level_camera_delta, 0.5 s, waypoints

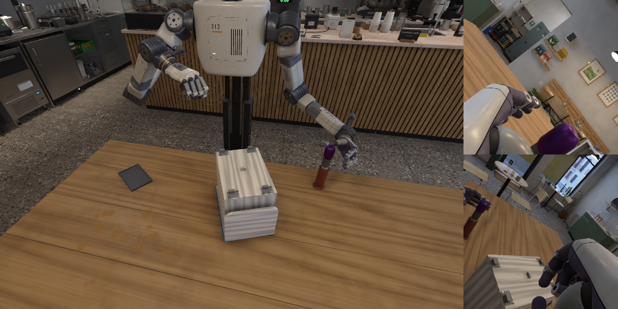R -115 346 742, 29 94 -18, 79 -34 -51, 4, tips 17 33 106, 18 61 108, 7 43 74, -10 40 66, -21 39 59. L 391 538 699, -89 -9 -45, -46 8 88, 96, tips 15 12 123, 21 -105 125, 4 -107 125, -13 -107 122, -27 -101 104. Base. Camera 712, 0 62 79, 100 0 0

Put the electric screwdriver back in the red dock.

R500501500501500500499t500500500i500500500m500500500l500500500 L523497512500501500500t500499500i500499500m500500500r500500500l499497499 B500500500
